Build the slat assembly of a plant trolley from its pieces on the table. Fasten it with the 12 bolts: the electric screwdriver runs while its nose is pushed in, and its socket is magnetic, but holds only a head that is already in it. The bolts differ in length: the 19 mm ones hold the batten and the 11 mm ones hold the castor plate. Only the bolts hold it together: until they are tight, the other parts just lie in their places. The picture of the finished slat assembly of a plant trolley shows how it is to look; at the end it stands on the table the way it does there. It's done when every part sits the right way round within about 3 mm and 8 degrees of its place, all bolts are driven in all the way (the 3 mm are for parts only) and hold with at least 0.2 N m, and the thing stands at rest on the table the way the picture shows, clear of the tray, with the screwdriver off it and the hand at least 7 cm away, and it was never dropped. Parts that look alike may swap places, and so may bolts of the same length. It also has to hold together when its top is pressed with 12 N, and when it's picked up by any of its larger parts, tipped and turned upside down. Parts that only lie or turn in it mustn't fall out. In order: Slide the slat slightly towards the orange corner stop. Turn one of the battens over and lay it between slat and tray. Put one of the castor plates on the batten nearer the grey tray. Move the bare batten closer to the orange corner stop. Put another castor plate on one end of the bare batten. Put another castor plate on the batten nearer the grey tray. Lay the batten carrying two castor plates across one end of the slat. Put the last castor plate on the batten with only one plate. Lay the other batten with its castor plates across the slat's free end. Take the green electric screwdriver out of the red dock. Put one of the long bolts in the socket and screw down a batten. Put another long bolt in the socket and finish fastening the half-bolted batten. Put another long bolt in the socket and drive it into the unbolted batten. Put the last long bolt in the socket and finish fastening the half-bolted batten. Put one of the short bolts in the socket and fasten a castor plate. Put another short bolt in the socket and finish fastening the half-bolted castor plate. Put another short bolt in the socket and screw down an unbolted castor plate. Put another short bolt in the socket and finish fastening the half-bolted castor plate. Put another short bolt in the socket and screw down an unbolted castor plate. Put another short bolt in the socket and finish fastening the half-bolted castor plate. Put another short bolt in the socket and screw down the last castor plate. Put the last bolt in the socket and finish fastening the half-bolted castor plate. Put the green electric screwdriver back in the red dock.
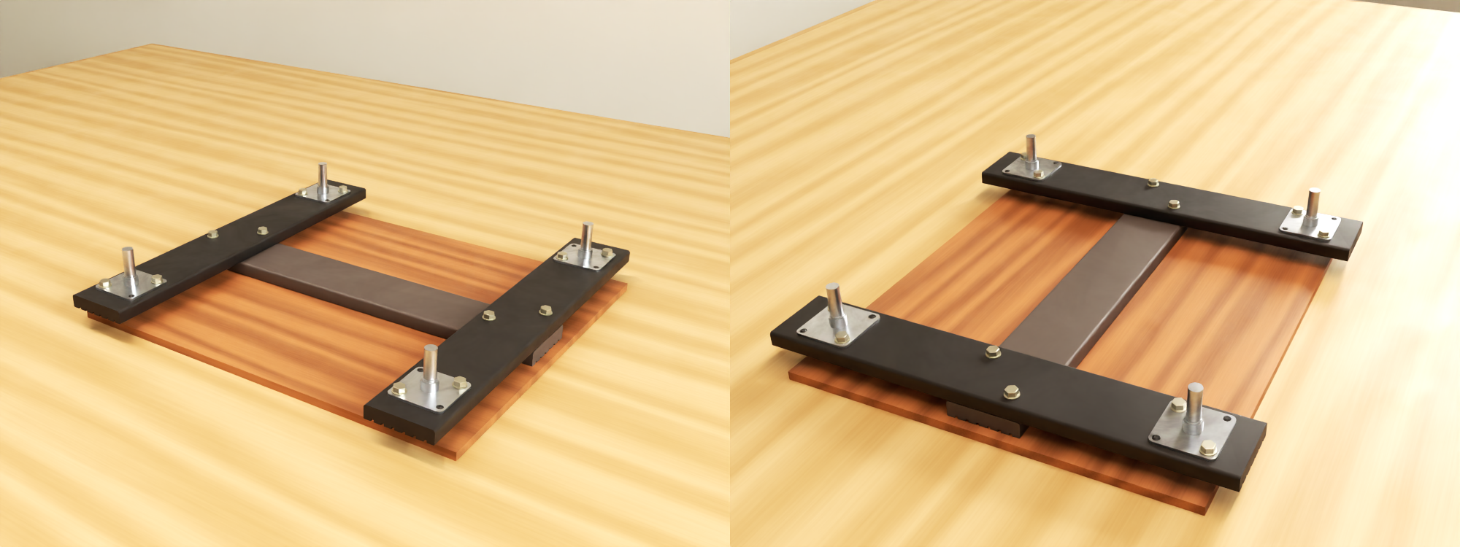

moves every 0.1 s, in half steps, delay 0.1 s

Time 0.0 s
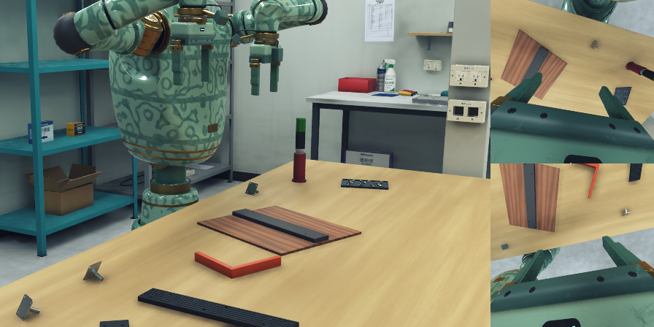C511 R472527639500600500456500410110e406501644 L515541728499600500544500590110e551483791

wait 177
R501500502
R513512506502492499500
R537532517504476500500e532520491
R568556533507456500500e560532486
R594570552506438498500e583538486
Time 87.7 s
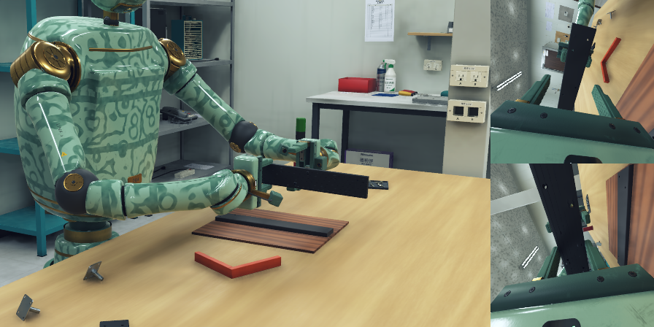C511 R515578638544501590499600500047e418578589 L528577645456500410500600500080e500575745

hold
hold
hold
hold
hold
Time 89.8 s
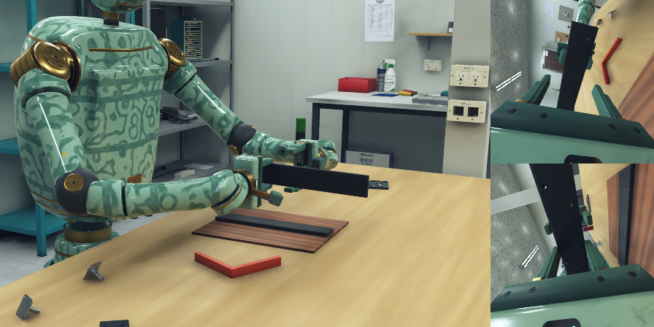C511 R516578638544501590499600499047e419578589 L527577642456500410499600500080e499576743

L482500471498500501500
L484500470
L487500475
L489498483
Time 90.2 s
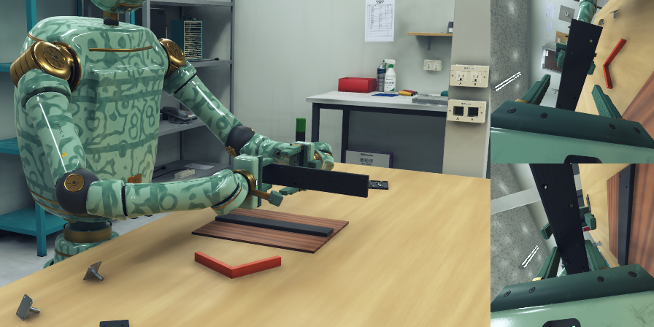C511 R516578638544501590499600499047e419578589 L523578636456499410498600500080e498577739

L494500490
L494500494
hold
hold
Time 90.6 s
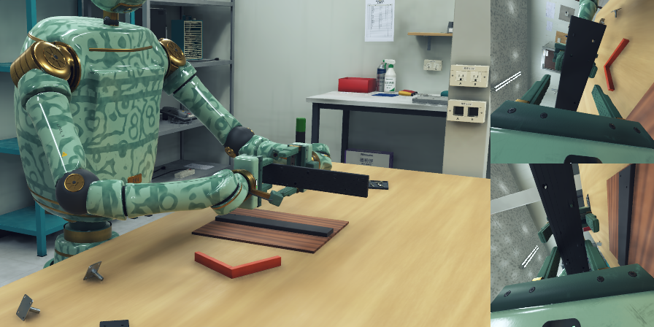C511 R516578638544501590499600500047e419578589 L522578634456499410498600500080e497577737

L500498500500500500460
L500498500500500500460
L498498501500500500460
L498498501500500500490
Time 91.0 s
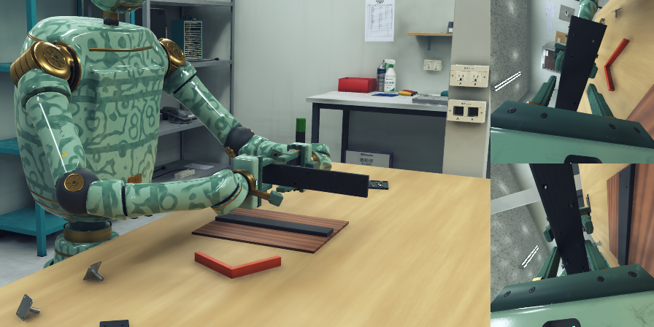C511 R516578638544501590499600500047e419578589 L522578633456499410498600500047e497577737

L498500501500500500490
L498500501500500500490
hold
L498498501
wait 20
R500498500502500499533
hold
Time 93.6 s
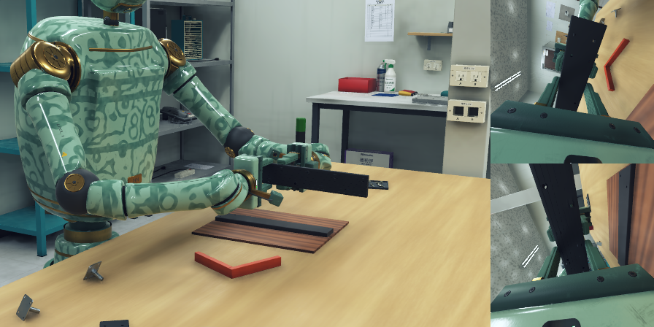C511 R515578638544501590499600500047e419578589 L522578634456499410498600500047e497577737

hold
hold
hold
R496500500
R493500497 L501498502
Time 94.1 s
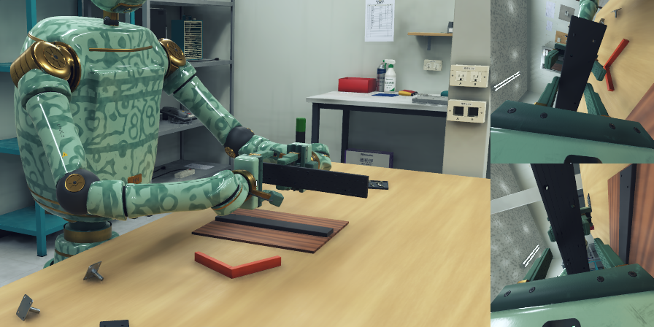C511 R516577638544500590500600500080e419578590 L522578634456499410498600500047e497577737

R490500488 L502498506
R485498476 L505498511
R480500461 L507500519501500497500
R474500448498500501500 L511504533504500495500
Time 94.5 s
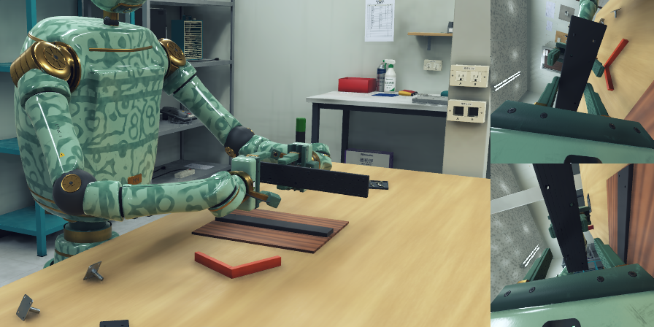C511 R514578636544500590500600500080e417578588 L523578635456499410498600500047e498577738

R467496440490500504500 L516506551510500486500
R461490437481500507500 L520510570517502478500
R451484437467500516500 L522518583523504469500
R440480438456500523500 L524524591529504463500
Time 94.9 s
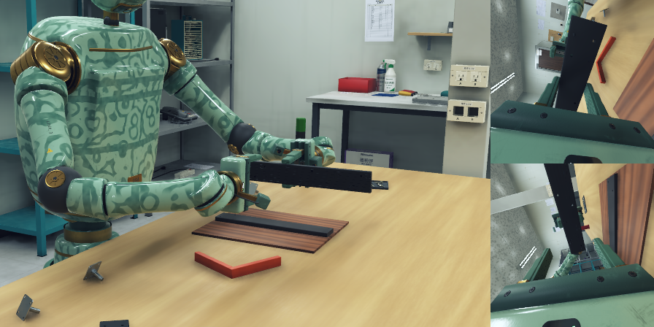C511 R507577624544507589497600494080e411574581 L526579644456510411507599507047e500575746

R433476438446500527500 L526526594531506459500
R427476437438498529500 L530526597534510460500
R422476433435498532500 L532526603536512459500
R420474430433500533500 L531526606536512459500
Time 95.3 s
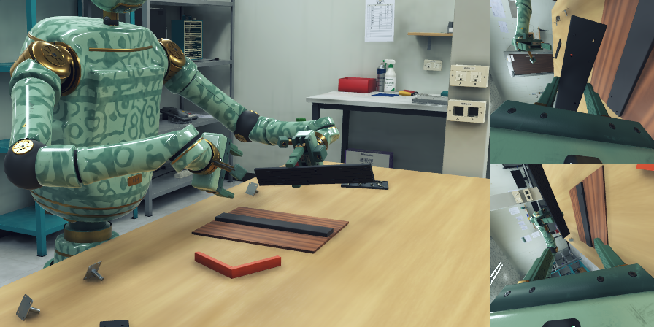C511 R496573612541540582482592464080e400557565 L531584661459536416530592525047e503567761

R419470428434500534500 L528524608537514460500
R420468425434498534500 L528526608538516462500
R422466424434498534500 L531524606538518462500
R424464425436498533500 L534522606539518464500
